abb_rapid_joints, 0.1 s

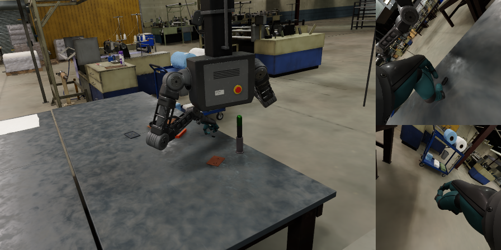R joints 24 33 -2 74 28 -58 5, 647 -492 65, 8 -1 -100, 98 -20 8, 0, tips 33 78 94, 28 110 122, 6 40 64, -10 38 59. L joints -9 27 -48 129 31 -62 -42, 235 -34 24, 17 -12 -98, 2 99 -11, 9, tips 18 -30 106, 18 -64 107, 6 -43 72, -10 -40 65. Torso joints 343. Base. Camera -1380 629 772, 89 -28 -36, -32 -94 -8
T_ROB_R: MoveAbsJ [24.2,32.9,-2.0,73.7,27.9,-57.5,4.9], vmax, fine, tool0;
T_ROB_R: g_MoveTo 0.0;
T_ROB_R: Set_thumb [32.5,78.1,94.2];
T_ROB_R: Set_index [28.4,109.7,121.6];
T_ROB_R: Set_middle [5.9,40.4,64.4];
T_ROB_R: Set_ring [-10.3,37.7,59.0];
T_ROB_L: MoveAbsJ [-8.8,27.1,-47.9,129.4,30.6,-62.4,-41.8], vmax, fine, tool0;
T_ROB_L: g_MoveTo 8.7;
T_ROB_L: Set_thumb [17.7,-29.8,105.8];
T_ROB_L: Set_index [17.6,-64.1,107.4];
T_ROB_L: Set_middle [6.3,-43.0,72.2];
T_ROB_L: Set_ring [-10.2,-40.3,65.2];
Set_torso [343.0];
Set_base [0.0,0.0,0.0];

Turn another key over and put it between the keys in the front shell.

T_ROB_R: MoveAbsJ [24.1,32.9,-2.0,73.6,27.9,-57.4,4.9], vmax, fine, tool0;
T_ROB_R: Set_thumb [32.5,78.2,94.3];
T_ROB_R: Set_index [28.4,109.6,121.6];
T_ROB_R: Set_middle [5.9,40.4,64.3];
T_ROB_R: Set_ring [-10.4,38.4,59.3];
T_ROB_L: MoveAbsJ [-11.8,23.4,-46.1,129.5,24.4,-65.6,-34.5], vmax, fine, tool0;
T_ROB_L: g_MoveTo 9.8;
T_ROB_L: Set_thumb [17.8,-29.2,106.6];
T_ROB_L: Set_index [17.6,-63.1,107.4];
T_ROB_L: Set_middle [6.3,-44.0,74.2];
T_ROB_L: Set_ring [-10.2,-40.5,66.2];
Set_torso [344.0];
Set_base [0.0,0.1,0.0];
